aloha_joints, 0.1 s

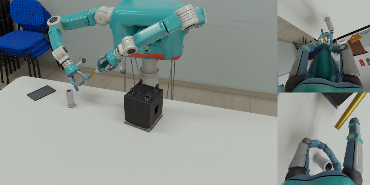R joints -1 79 -18 120 -77 43 -137, 362 -323 885, 30 63 -71, 89 -45 -2, 0, tips 0 -5 111, 82 0 119, 0 6 111, -75 0 122. L joints 112 19 -104 89 -27 18 63, 376 -185 1018, -11 -73 -68, 96 11 -27, 26, tips 0 20 122, 20 0 122, 0 -20 122, -21 0 122. Torso joints 457. Base. Camera 1589 264 1693, -82 -17 -55, -20 98 -1
[1.953, 0.323, -1.812, 1.556, -0.478, 0.321, 1.101, 0.21, 0.000, 0.020, 0.122, 0.020, 0.000, 0.122, 0.000, -0.020, 0.122, -0.021, 0.000, 0.122, -0.022, 1.378, -0.312, 2.091, -1.352, 0.755, -2.391, 0.00, 0.000, -0.005, 0.111, 0.082, 0.000, 0.119, 0.000, 0.006, 0.111, -0.075, 0.000, 0.122, 0.457, 0.000, 0.000, 0.000]

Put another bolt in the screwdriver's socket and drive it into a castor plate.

[1.928, 0.247, -1.819, 1.493, -0.481, 0.296, 1.099, 0.09, 0.001, -0.010, 0.102, -0.022, 0.002, 0.085, 0.002, 0.021, 0.088, 0.019, 0.002, 0.089, -0.022, 1.358, -0.323, 2.085, -1.364, 0.750, -2.422, 0.00, 0.000, 0.001, 0.106, 0.082, 0.000, 0.119, 0.000, -0.005, 0.102, -0.075, 0.000, 0.122, 0.457, 0.000, 0.000, 0.000]
